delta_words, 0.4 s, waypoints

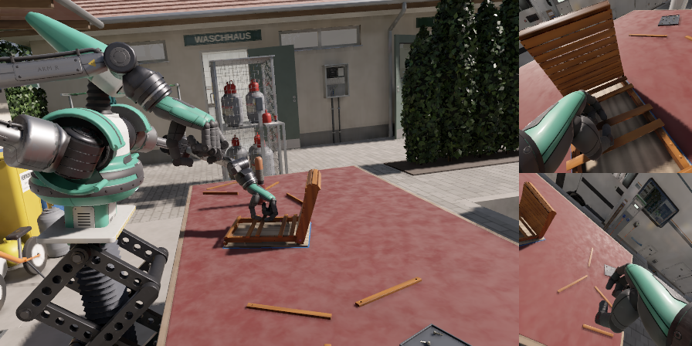R -121 128 643, 0 100 0, 99 0 14, 13, tips 17 27 107, 17 66 108, 7 44 74, -10 40 66, -21 39 59. L -27 438 1142, -14 93 -35, -98 -8 19, 2, tips 18 -34 107, 18 -57 108, 6 -44 67, -10 -42 59, -22 -41 54. Base. Camera 481, -2 22 97, 100 9 0

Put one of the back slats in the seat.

R right 0 open 1t500500500i500500500m500500500r500500500l500500500 L down 6 tipaway 0 close 2t501497498i501503498m500500500r500500500l501501501 B500500500
